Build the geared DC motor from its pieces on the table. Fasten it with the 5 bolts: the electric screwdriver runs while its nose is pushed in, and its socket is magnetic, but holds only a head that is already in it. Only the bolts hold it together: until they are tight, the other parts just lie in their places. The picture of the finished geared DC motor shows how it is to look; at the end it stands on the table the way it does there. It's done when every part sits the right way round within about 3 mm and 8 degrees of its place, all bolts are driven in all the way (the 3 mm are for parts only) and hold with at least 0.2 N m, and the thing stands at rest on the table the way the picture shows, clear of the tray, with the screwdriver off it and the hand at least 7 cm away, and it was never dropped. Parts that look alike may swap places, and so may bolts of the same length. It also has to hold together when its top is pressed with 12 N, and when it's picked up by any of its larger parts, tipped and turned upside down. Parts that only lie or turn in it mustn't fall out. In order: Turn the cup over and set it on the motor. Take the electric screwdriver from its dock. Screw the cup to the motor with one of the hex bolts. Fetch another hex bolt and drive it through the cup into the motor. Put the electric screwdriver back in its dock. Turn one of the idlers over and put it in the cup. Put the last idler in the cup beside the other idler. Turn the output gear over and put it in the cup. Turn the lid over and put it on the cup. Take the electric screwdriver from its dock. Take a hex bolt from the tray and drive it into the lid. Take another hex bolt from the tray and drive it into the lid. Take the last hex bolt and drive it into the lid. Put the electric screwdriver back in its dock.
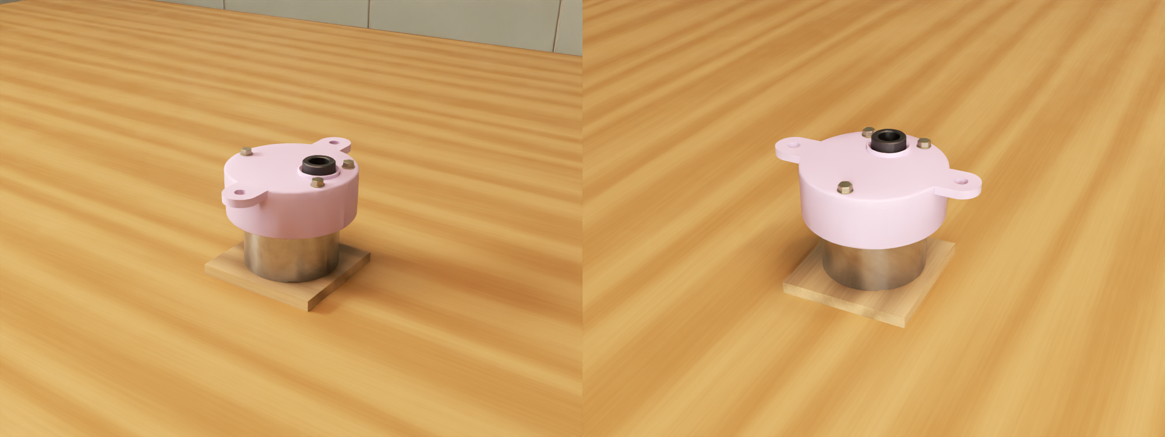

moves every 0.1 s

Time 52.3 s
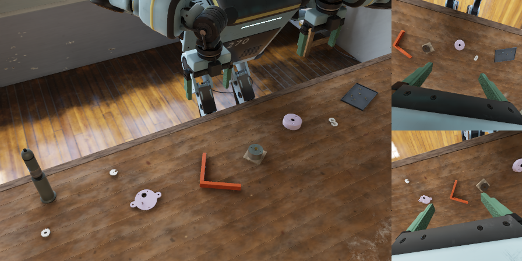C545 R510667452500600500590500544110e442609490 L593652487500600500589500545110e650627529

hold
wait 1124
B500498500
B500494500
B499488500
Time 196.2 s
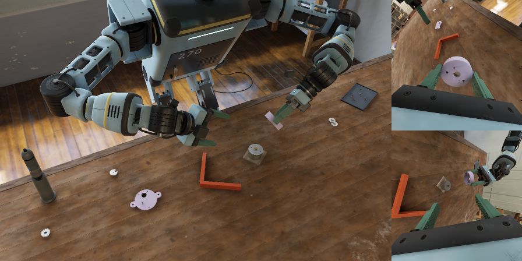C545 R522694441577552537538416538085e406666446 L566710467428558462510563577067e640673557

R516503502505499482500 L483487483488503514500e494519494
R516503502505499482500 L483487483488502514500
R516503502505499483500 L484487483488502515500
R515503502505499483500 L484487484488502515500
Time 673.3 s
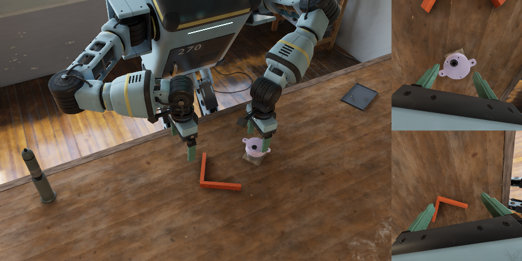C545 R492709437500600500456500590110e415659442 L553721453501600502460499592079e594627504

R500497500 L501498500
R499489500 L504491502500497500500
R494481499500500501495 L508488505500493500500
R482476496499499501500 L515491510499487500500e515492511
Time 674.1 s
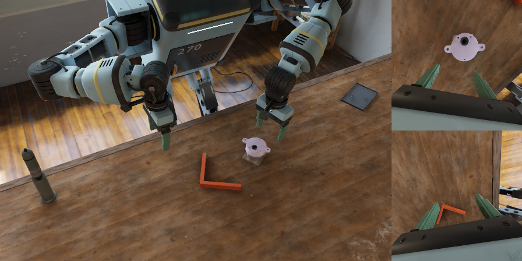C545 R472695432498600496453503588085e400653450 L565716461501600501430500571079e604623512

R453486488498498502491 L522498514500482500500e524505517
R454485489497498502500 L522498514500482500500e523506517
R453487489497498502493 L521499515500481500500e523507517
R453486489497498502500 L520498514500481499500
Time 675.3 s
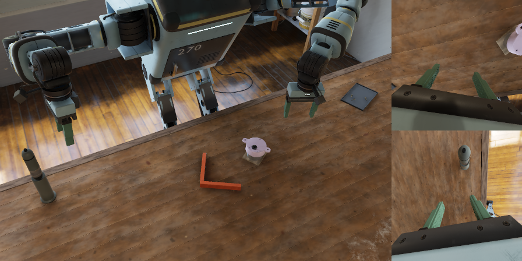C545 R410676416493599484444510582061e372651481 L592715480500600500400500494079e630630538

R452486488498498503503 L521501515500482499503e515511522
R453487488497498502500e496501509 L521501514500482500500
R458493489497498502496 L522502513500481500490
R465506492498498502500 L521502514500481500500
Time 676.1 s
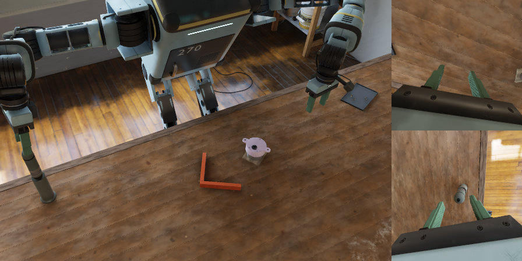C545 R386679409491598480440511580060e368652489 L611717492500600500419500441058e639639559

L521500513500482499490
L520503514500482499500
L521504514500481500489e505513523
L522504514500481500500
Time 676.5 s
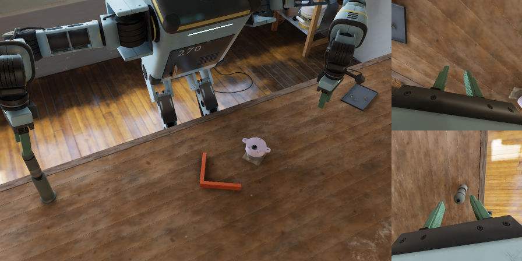C545 R386680409491598480441511580060e368653489 L620718499500600500439501421037e641641568

L521504515500482500491
L521502513499482500500
R500500500 L521504514500482500492
L521504514500481499500
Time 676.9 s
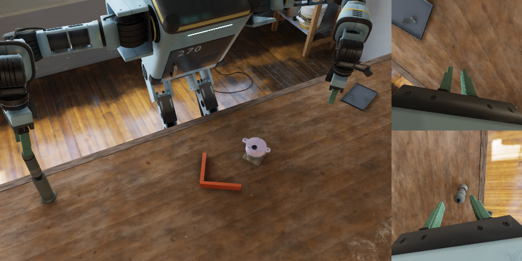C545 R386680409491597480441511580060e368653489 L629719505500600500463500407020e642645578

L521505514500481499495
L522505514500482500500e499503516
L522505515500482500497
L522505514500481500500
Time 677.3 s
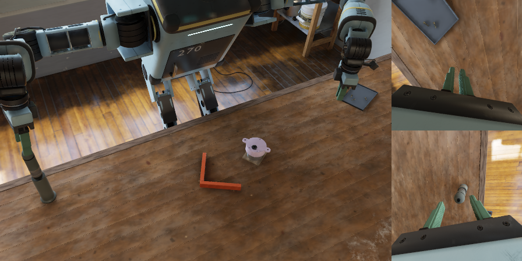C545 R386680409491597480441511580060e368653489 L639721511501600500491500400012e642647585

L521507514500481500500
L521506514500482500500
L521505514500482500500
L521505514500481500500
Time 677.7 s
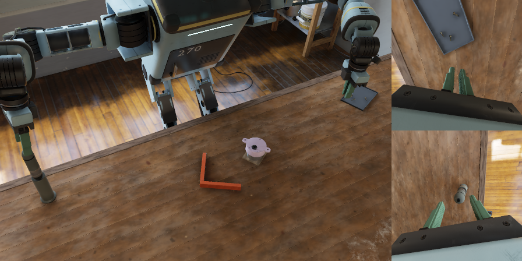C545 R386680409491597480441511580060e368653489 L648724518500600500519500402012e641651592

L521506514500481500503
L521506514500482500500
L521508514500482500496
L520513513500482500500
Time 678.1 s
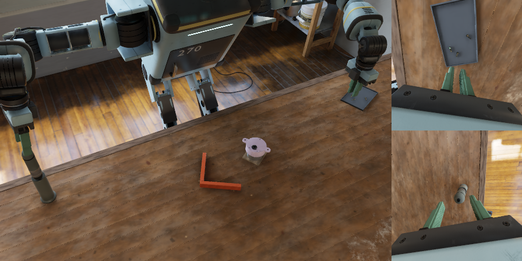C545 R386680409491597480441511580060e368653489 L657727524500600500546500411011e640653596

L516516510500486499500
L509517506500492499500
L503515503
hold
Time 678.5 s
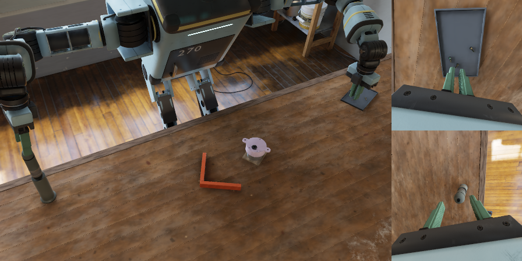C545 R386680409491597480441511580060e368653489 L661734527501600500555500417011e640654597

hold
L500500499500500500500
hold
L500500500
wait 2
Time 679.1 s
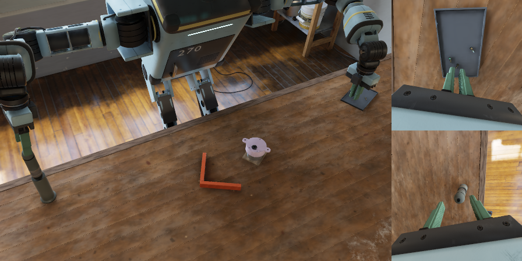C545 R386680409491597480441511580060e368653489 L661734526501600500555500417011e640654597

hold
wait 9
R500506501503500499500
R499514502507500497500
R498522501511500495500
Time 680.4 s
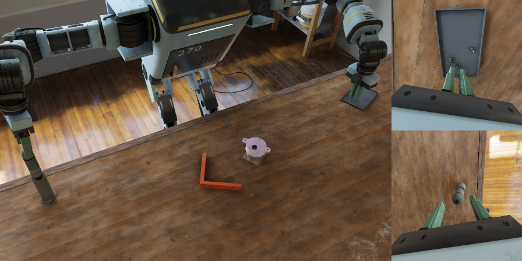C545 R386684410494599487441507580060e369653488 L661734526501600500555500417011e640654597

R498526501513500494489
R500529500511500495500
R501529500506500497486
R500524500502500499500
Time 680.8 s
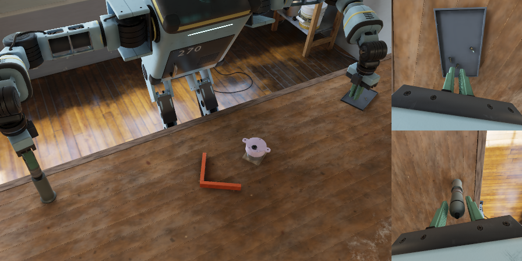C545 R386696410500600500441500581042e370653484 L661734526501600500555500417011e640654597

R499519501
R500511500
R500504500
hold
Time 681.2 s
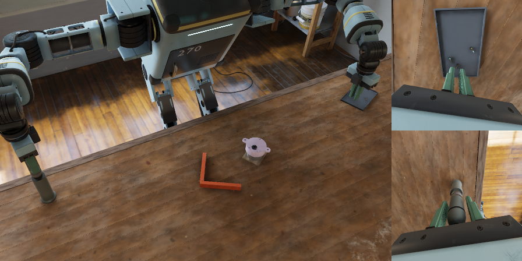C545 R386700410500600500441500581042e370653485 L661734526501600500555500417011e640654597

R500500500500500500460
R500500500500500500460
R500500500500500500468
hold
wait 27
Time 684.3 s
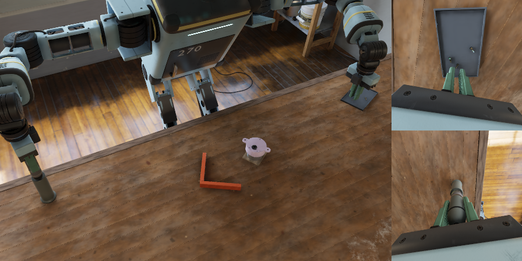C545 R386700410500600500441500581030e370653485 L661734526501600500555500417011e640654597

L500503500
L499508500
L499511499500500500503
L500510499
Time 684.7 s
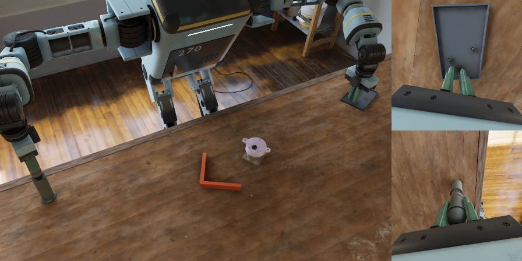C545 R386700410500600500441500581030e370653485 L660737526501600500555500417014e640655596

L500507500500500500497
hold
L500501500500500500497
L500501500500500500497
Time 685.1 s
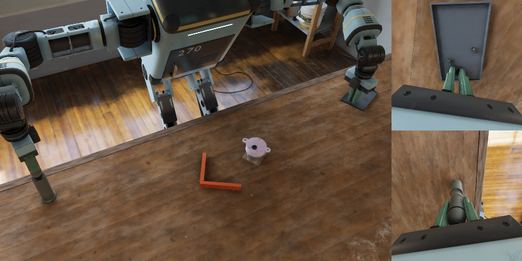C545 R386700410500600500441500581030e370653485 L660739526500600500555500417006e640655595

hold
L500501500500500500497
hold
hold
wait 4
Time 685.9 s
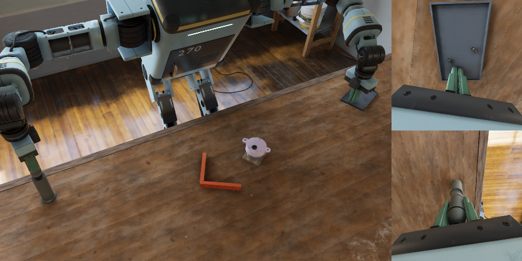C545 R386700410500600500441500581030e370653485 L660739526501600500555500417002e640655595

hold
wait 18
R500497500 L500497501
R500489500 L500490501
R500479500 L498482498499502501500
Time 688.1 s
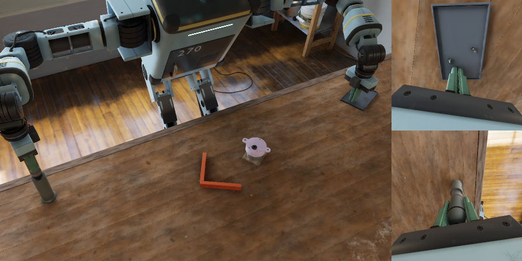C545 R386698410500600500441500581030e370653485 L660737526501600500555500417002e640655596

R500470500 L493477495497507503500
R500467502499500500500 L488478491495513504500
R499468505496500500500 L486484490495515505500
R499469509493500499500 L485489489494516505500
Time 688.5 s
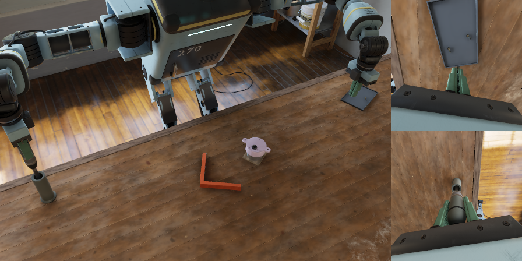C545 R386685411500600497441502581030e370652484 L656728523495600494541497409002e639654598

R499471513490500499500e491502521 L484492488494517505500
R499472515489500499500 L484493488494517506500
R499471514490500499500 L485492488494517506500
R507473512493500499500 L485493489493516505500
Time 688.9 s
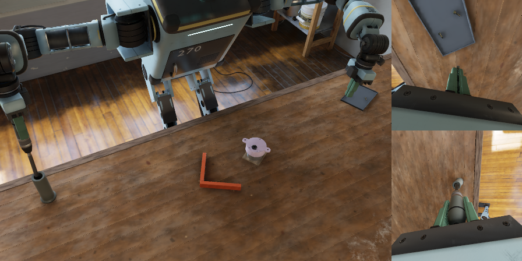C545 R385673417501598482441515580030e367653493 L649724518484598488517491402002e640654597

R524481511496500499500 L484493489493516505500
R539490511 L484493489493516505500
R546496510501500500500 L484493489492517505500
R548500510502500500500 L484493489492517505500
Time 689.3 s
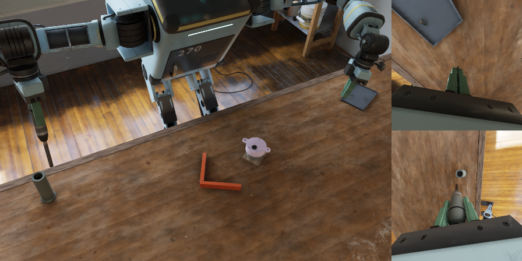C545 R399667422502598479442518579030e367652492 L642721513474595482493480402002e640654596

R548501511502500500500 L484494489491516504500
R548501511502499500500 L484494489491515504500
R548501511502499500500 L484494489491515504500
R548501510502500500500 L485494488490515504500
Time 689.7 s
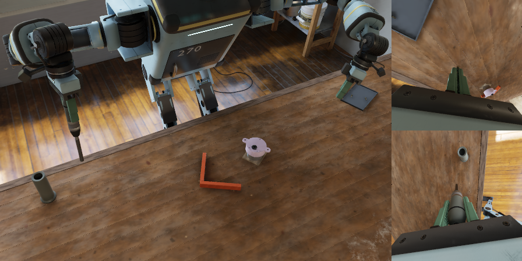C545 R420668427501598482441516579030e371651483 L635718507464590477472466410002e640653594

R548501510502500500500 L485495489489515503500
R548501510502500500500 L485496490489515503500
R547500511e521495469 L484496489489515503500
R547500511502500500500 L484496489489514503500
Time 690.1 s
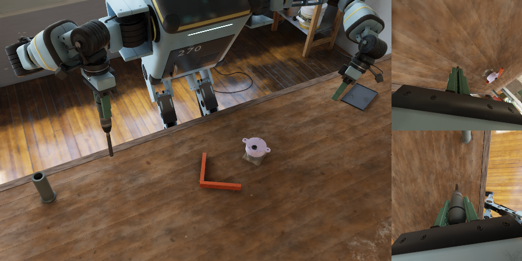C545 R441668431501599484441513580030e379650470 L628716502454584473455451426002e641653592

R548500510e527493468 L485497489488513503500
R548501510502500500500 L485498490488513503500e501504495
R547500510502500499500e532492470 L485497489487513502500
R546500511502500500500e532485475 L484498490487513502500e501505495
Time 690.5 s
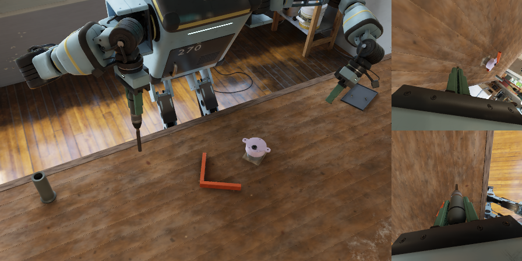C545 R462669436501599487441511580030e393648455 L621716498445577468443438446002e641653589

R547498511501500500500e534479478 L484495488486513502500
R548501511502500500500e537481479 L484500490487513502500e501506494
R548498511e538480481 L485496489485512501500
R548499511501499499500e539478484 L485497488485511501500
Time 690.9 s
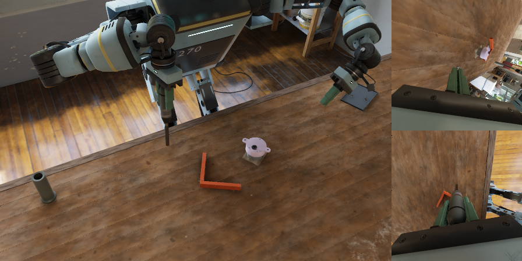C545 R483669441500599489441509581030e409639446 L615713492437569464437428473002e642654586

R547502511502499500500 L485502490486511501500
R547500510502500500500e544489487 L485500490485511501500
R547500510502500500500 L485500490484510501500
R547499510 L485500490484510501500
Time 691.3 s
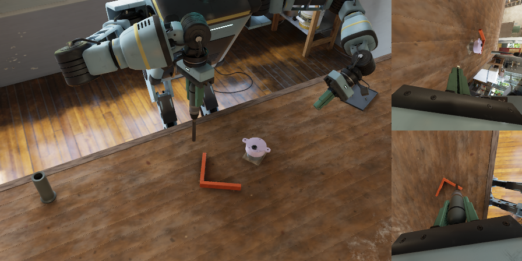C545 R503670446500600492441506581030e429634441 L608714488430559460435424500002e642657583

R547499511501500499500 L486500489484510501500
R547501511502500499500e545493498 L486502489484509501500
R547500510502500500500 L485502489483508500500
R547499510501500500500 L484502490483508500500
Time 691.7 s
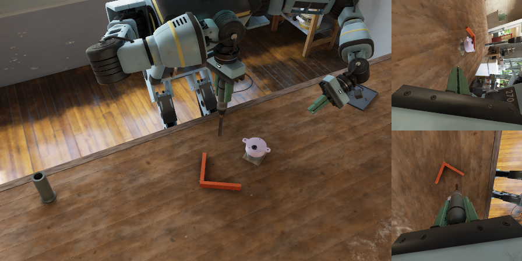C545 R524670451500600495441504581030e449631440 L601714483424549457437427528002e642661579

R548500511501500500500 L485502490483508500500
R548500511502500500500e546496509 L485502489483507500500
R547500510 L485503489483507500500
R547500510501500499500 L485504489483506500500
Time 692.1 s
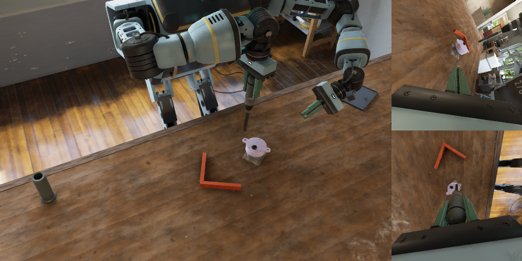C545 R545670456499600497441502581030e470629444 L595715478419538455442438552002e642666574

R548501510502500499500 L485504490482506500500
R546502510e543501520 L486504490482505500500
R541506509501500500500 L486505490482505499500
R531510507 L485505490482504499500
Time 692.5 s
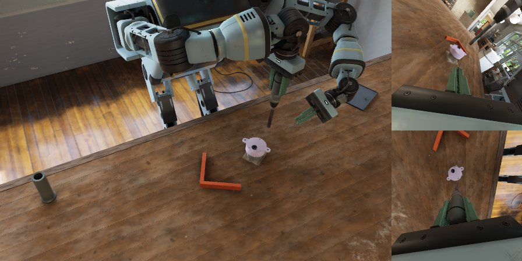C545 R564672460499600500441500581030e489631452 L588717474415526454447455572002e641673570

R516514504 L485504489482504500500
R505513500 L486505490482504500500e494517488
R500507499 L486505490482504500500
L485505489482503500500
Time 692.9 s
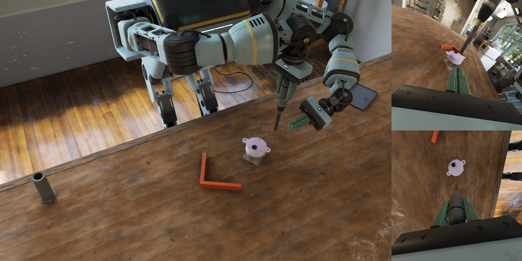C545 R569677461500600500441500581030e493634454 L582719469413514454451477584002e638681565

L483505489482503500500
L480505489484503499500
L477503488488502499500
L477500488493501500500
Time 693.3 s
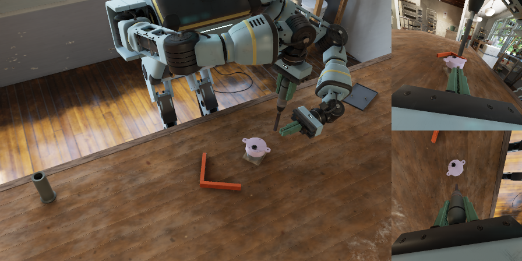C545 R569677461500600500441500581030e493634454 L574721464411504455455498589002e634690559

L480499491
L486499494
L493499497
hold
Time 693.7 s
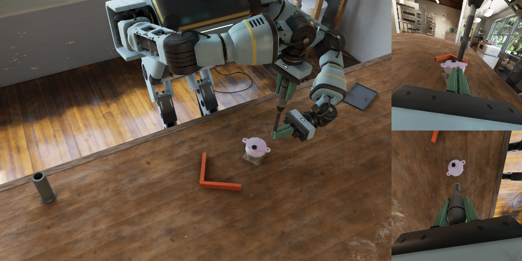C545 R569677461500600500441500581030e493634454 L567721461411503455455500590002e632692556

hold
hold
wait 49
L499497499
L498494499e502493497
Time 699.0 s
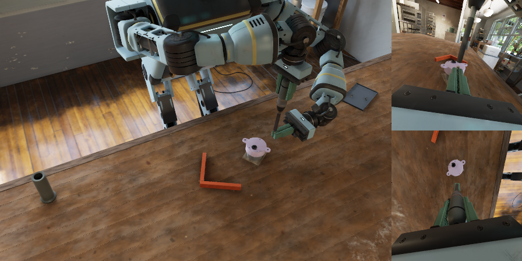C545 R569677461500600500441500581030e493634454 L567720461411503455455500589002e632692556

L499492499500501499500
L500493500
L500495500500500500500
L500495500
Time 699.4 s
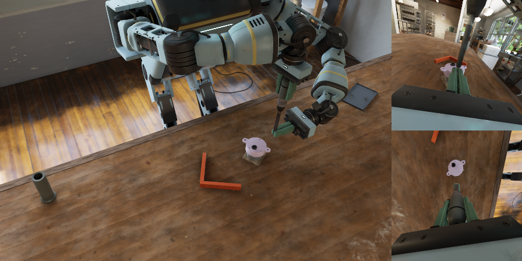C545 R569676461500600500441500581030e493634454 L567718460410504456456500590002e633689555

L500494500
L500493500
L500493500
L500493500
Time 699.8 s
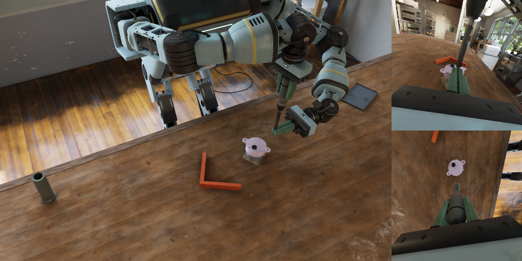C545 R569676461500600500441500581030e493633454 L567716461410504456456500590002e633688556

hold
hold
hold
L499498500
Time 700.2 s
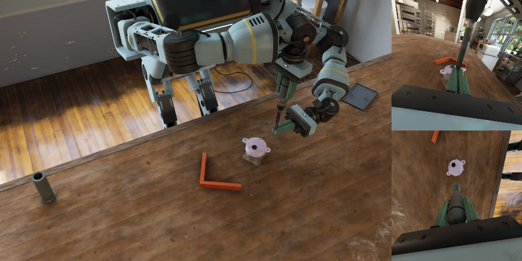C545 R569676461500600500441500581030e493633454 L567715461410504456456500590002e633687556

hold
hold
hold
L500498500500500501507
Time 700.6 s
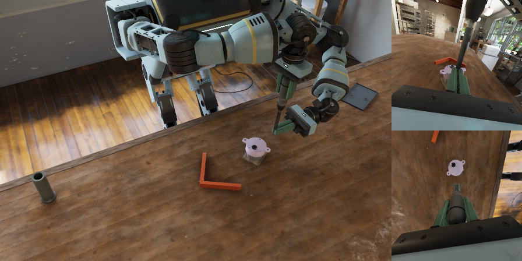C545 R569676461500600500441500581030e493633454 L567715460410504456456500590002e633687556

hold
hold
hold
R500503500500500500500
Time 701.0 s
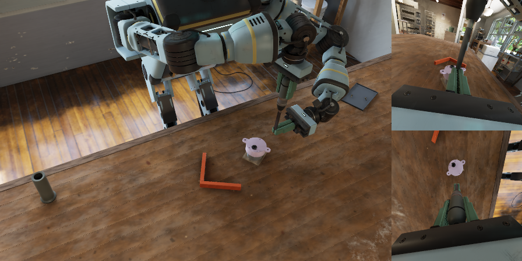C545 R569676461500600500441500581030e493633454 L567715460410504456456499590002e633687556

hold
hold
hold
hold
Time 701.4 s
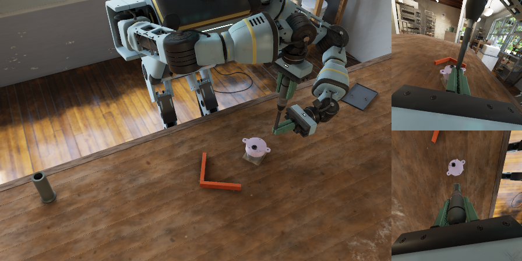C545 R569676461500600500441500581030e493633454 L567715461410504456456499590003e633687556

hold
hold
hold
hold
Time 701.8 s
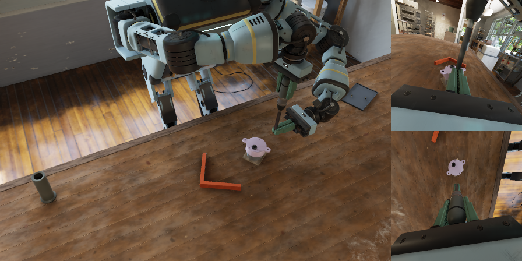C545 R569676461500600500441500581030e493633454 L567715460410504456456499590002e633688556

hold
hold
hold
hold
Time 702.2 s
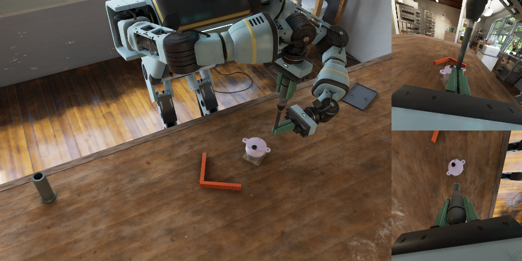C545 R569676461500600500441500581030e493633454 L567715460410504456456499590003e633688556

L500498500499500500514
L500499500499500501512
hold
hold
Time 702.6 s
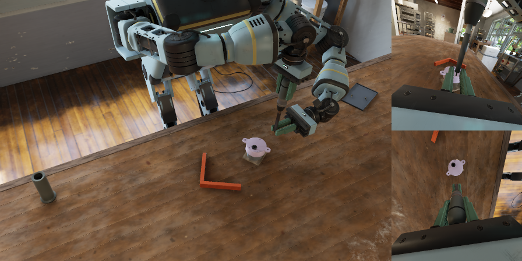C545 R569677461500600500441500581030e493634454 L567715460410503456456500590015e633688556

L500503500500500500518
L500507500500500499500
L500512500501500498534
L499518499502500496500
